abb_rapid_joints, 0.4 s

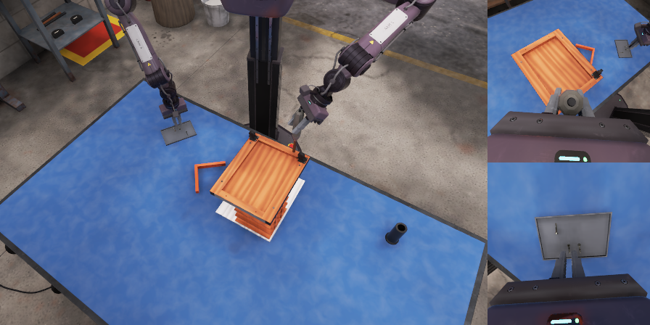R joints 53 56 -118 87 -30 -18 -101, 303 -327 38, 0 0 -100, 62 -78 0, 10. L joints 46 74 -64 113 -47 1 60, 465 211 325, 29 -51 -81, -87 -50 0, 29. Torso joints 937. Base. Camera 1208 247 1186, -54 -16 -83, -23 97 -4
T_ROB_R: MoveAbsJ [53.3,55.5,-118.0,87.5,-29.9,-17.7,-101.0], vmax, fine, tool0;
T_ROB_R: g_MoveTo 9.8;
T_ROB_L: MoveAbsJ [46.4,74.3,-64.4,112.7,-46.7,1.1,59.8], vmax, fine, tool0;
T_ROB_L: g_MoveTo 28.8;
Set_torso [937.4];
Set_base [0.0,0.0,0.0];

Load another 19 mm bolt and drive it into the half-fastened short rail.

T_ROB_R: MoveAbsJ [51.2,52.3,-118.8,82.6,-27.5,-16.1,-101.1], vmax, fine, tool0;
T_ROB_R: g_MoveTo 9.9;
T_ROB_L: MoveAbsJ [45.7,74.3,-64.7,112.5,-45.3,0.9,59.0], vmax, fine, tool0;
T_ROB_L: g_MoveTo 0.1;
Set_torso [938.5];
Set_base [0.0,-0.1,0.0];
